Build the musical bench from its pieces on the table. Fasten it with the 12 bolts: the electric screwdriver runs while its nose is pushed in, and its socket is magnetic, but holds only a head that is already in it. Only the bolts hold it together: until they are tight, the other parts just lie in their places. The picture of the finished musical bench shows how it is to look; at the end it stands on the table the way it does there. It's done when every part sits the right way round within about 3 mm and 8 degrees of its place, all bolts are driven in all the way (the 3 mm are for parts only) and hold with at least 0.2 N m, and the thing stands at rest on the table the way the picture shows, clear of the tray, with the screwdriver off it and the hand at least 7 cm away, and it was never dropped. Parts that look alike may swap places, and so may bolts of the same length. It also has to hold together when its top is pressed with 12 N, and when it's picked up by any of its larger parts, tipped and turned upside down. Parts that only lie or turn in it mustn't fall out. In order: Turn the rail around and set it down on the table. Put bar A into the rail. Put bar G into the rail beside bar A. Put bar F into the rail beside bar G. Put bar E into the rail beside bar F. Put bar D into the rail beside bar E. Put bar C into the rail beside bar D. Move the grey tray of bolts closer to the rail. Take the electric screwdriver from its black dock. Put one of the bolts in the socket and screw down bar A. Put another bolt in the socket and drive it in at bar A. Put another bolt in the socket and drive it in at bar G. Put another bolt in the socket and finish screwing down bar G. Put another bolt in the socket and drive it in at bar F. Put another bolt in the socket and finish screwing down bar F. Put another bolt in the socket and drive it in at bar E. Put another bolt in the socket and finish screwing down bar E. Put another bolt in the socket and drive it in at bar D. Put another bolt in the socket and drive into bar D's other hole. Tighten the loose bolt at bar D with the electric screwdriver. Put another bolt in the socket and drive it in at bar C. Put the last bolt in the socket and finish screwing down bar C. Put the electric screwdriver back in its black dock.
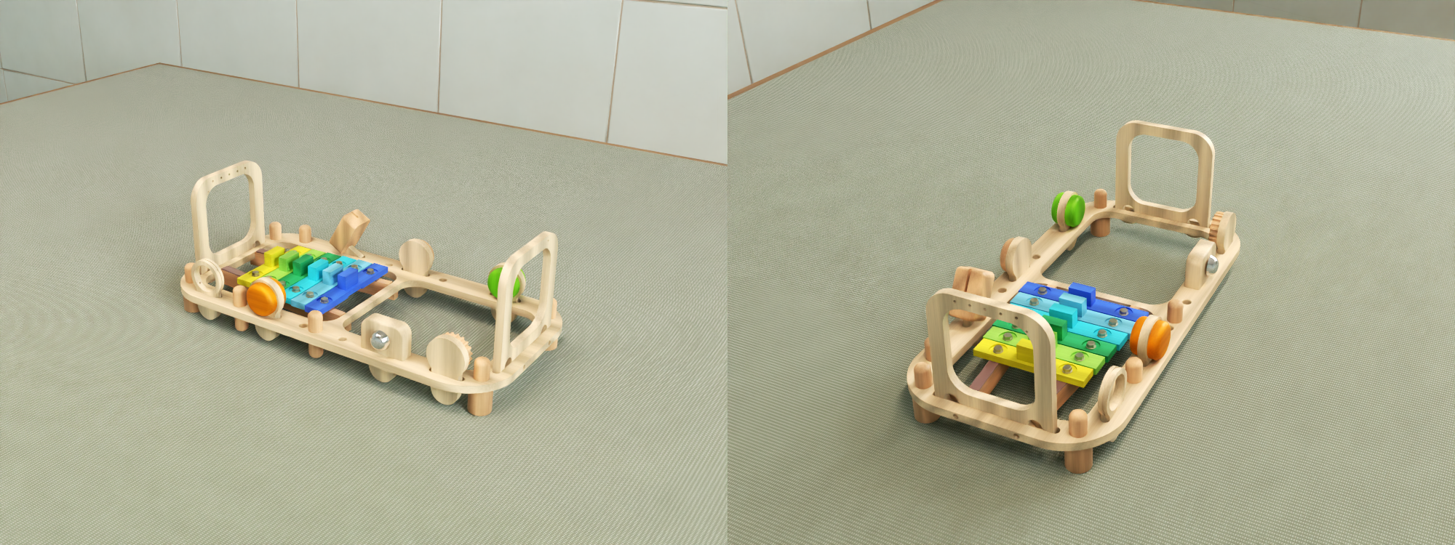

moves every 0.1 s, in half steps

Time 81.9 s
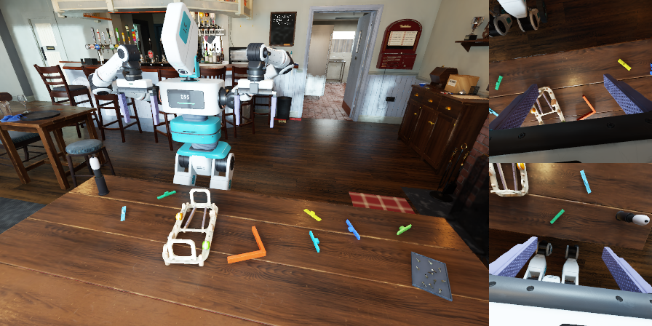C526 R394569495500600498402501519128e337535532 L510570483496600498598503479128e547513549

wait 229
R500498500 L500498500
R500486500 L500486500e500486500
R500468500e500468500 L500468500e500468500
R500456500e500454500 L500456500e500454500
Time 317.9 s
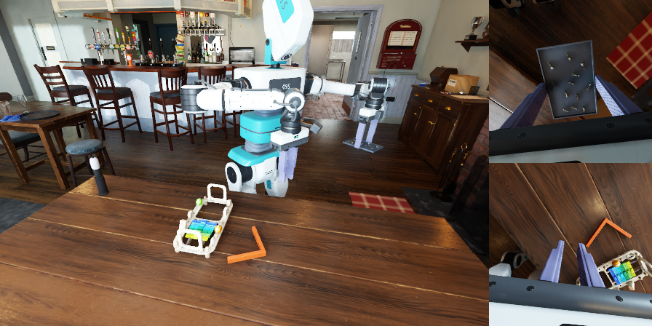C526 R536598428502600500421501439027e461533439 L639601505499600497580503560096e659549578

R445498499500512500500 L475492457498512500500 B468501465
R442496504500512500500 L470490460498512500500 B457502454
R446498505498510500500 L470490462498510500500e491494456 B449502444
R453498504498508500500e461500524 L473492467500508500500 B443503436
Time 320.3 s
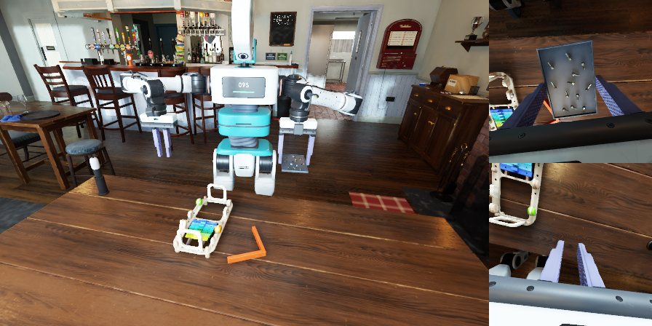C526 R419598471501600499401501511027e371534530 L546601455496600498599503487096e610549495

B560498468
R502500498 L502492502 B556499471
R505500497 L505492505 B550499474
R507500495500498500500 L511492506500498500500 B542499478
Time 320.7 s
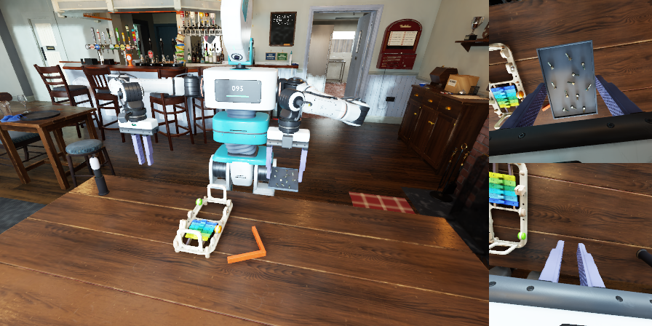C526 R407598453501600499402501520027e366534517 L533600426496600498598503478096e600548460

R509498493498496500500 L511494508500496500500 B532499483
R512498492498496500500 L513492508500496500500 B522500488
R512498490500496500500e507490483 L517492509500496500500 B512500493
R514498488500496500500 L521492508500496500500
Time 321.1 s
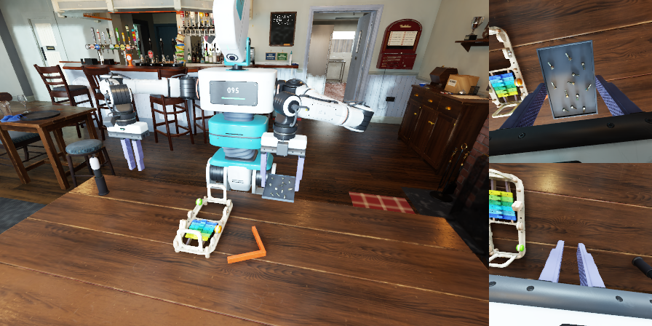C526 R404598444501600499402501521027e364533508 L529601415497600499597503477096e597548447

R514498490498496502500 L517492509498496500500
R509498493 L511492508
R505498497500498500500 L506494503500498500500
R500500498
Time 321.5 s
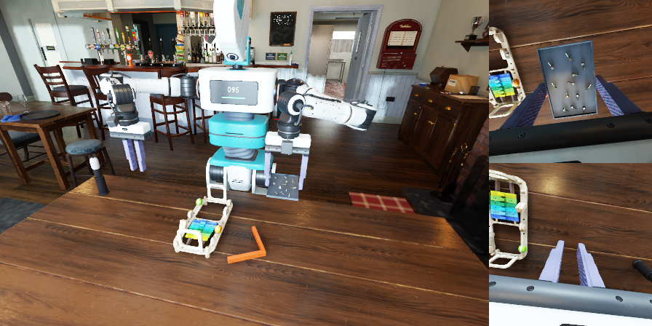C526 R406597442500600498402501519027e365532506 L532600416497600498598503480096e600548449

hold
hold
hold
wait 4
L502498500
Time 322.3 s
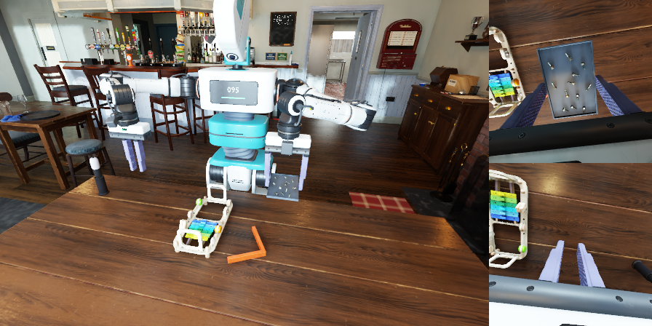C526 R406597442501600499402501519027e365532506 L532600416497600498598503480096e600548449

L508514501
L516536503
L522560502
L526576501
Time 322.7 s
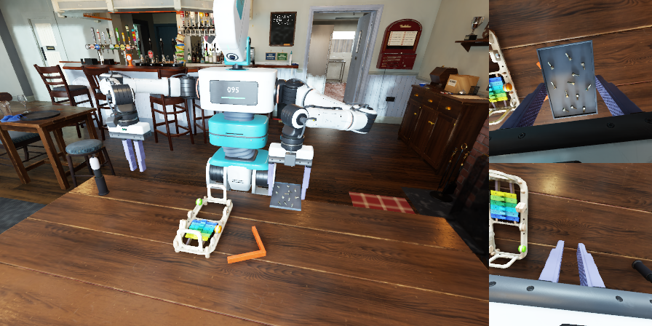C526 R406597442501600499402501519027e365532506 L536612416496600498598503480096e603551452

L530584501
L532584502
L533584500
L531586499
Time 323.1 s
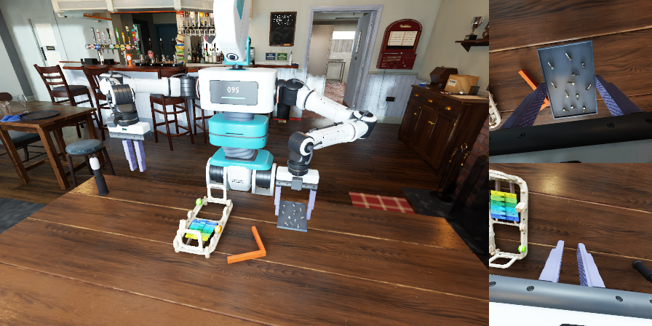C526 R406597442501600499402501519027e365532506 L542630416496600498598503480096e607558458

L531586499e511518518
L530582501
L528566501
L522550500
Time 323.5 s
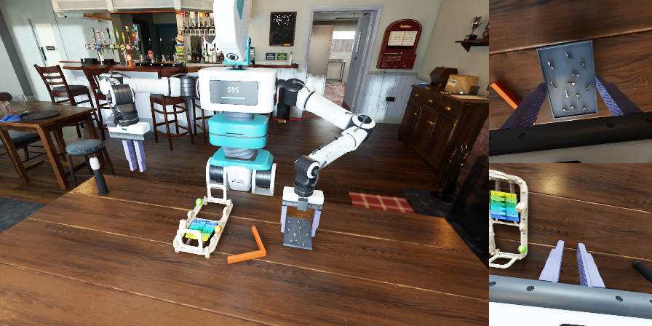C526 R406597442501600499402501519027e365532506 L549651416496600498598503480096e609563461

L512530500
L504518501
L500512500
L500510502
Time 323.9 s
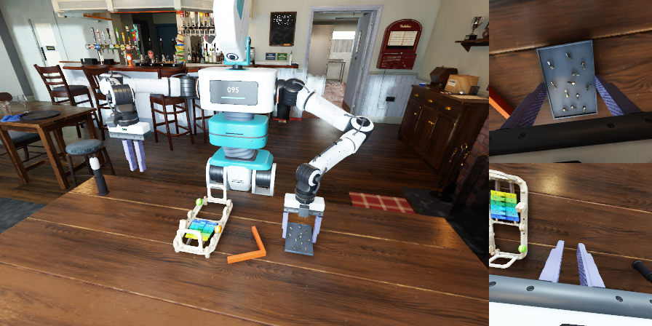C526 R406597442501600499402501519027e365532506 L551657416497600498598503480096e608565462

L500504502
L500500500
L500498500
L500498502
